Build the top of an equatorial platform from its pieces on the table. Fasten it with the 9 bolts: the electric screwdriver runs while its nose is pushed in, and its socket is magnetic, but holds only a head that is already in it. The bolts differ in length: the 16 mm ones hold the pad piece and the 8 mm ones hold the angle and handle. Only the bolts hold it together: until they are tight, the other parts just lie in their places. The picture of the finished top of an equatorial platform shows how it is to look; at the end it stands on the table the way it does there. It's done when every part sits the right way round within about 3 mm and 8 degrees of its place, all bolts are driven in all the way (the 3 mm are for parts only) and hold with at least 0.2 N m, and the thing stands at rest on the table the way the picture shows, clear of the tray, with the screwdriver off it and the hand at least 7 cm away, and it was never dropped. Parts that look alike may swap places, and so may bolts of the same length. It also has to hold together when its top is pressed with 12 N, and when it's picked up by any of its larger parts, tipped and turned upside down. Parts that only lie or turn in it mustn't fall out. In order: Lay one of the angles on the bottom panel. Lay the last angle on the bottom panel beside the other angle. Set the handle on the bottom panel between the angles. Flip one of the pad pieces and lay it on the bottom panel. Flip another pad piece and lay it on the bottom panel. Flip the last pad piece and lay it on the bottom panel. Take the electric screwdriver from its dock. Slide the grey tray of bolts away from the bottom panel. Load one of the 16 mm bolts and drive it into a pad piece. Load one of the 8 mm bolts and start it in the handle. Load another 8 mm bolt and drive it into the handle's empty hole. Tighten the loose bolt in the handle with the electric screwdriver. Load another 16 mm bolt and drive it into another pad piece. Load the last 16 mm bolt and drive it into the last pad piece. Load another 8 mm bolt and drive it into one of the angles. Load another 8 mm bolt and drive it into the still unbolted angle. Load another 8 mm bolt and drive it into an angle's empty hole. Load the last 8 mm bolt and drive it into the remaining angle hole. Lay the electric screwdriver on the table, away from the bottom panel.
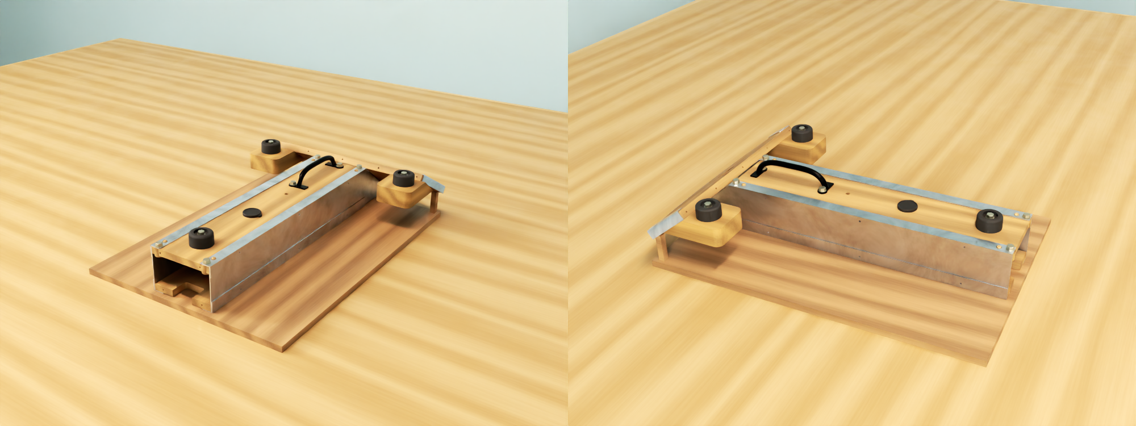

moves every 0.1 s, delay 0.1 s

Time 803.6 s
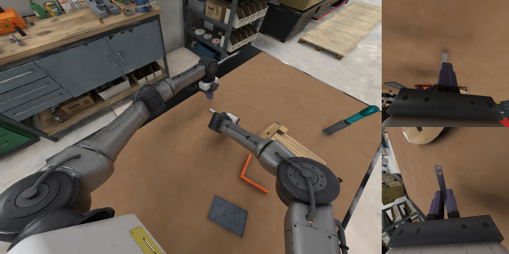C560 R561647334566568531455569443010e565580255 L529639376517597480579499562000e461597333 E540560

R514485484500502504500 L485487477502499502500
R520488477500503505500 L479490469503500503500
R526491470500503506500 L475492464503501503500
R529494467500504508500e539486473 L473494462503501503500
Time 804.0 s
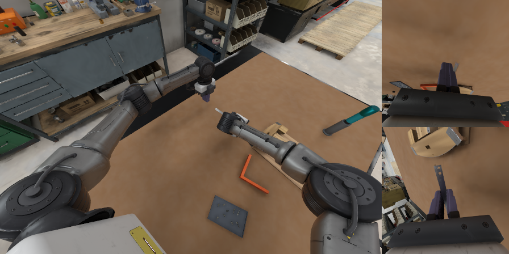C560 R568640326563572529450566444010e576574250 L521633365514598485578499562000e446598335 E540560

R532496465500504508500 L473495463503500503500
R533497464500504508500 L474496464503500503500
R533498464499504508500 L474497463502500503500
R533496465499505508500e532491464 L473495461503500503500
